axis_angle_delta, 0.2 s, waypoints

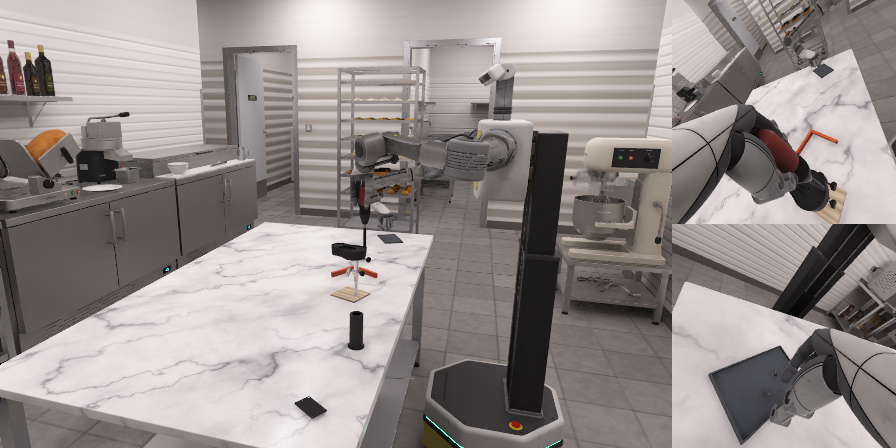R 555 -451 805, 0 0 -100, -82 57 0, 3, tips 17 37 122, 19 65 124, 7 47 80, -11 44 71. L 488 325 1103, -2 -4 -100, -50 87 -3, 28, tips 16 -32 133, 25 -77 135, 7 -75 135, -11 -72 131. Base. Camera 144 1842 1424, 27 -93 -24, -96 -28 0

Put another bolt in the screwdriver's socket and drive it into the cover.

right position: 0.0 -0.1 0.0; rotation: -0.21 -0.30 -0.93 0.5; gripper: 0.3; thumb: 0.0 0.0 0.0; index: 0.0 0.0 0.0; middle: 0.0 0.0 0.0; ring: 0.0 0.0 0.0
left position: 0.0 0.0 -0.1; rotation: -0.18 -0.98 0.03 0.8; gripper: 1.4; thumb: -0.5 -3.8 -1.8; index: -0.3 2.9 -1.0; middle: 0.0 1.1 -0.4
base: 0.0 -0.1 0.0
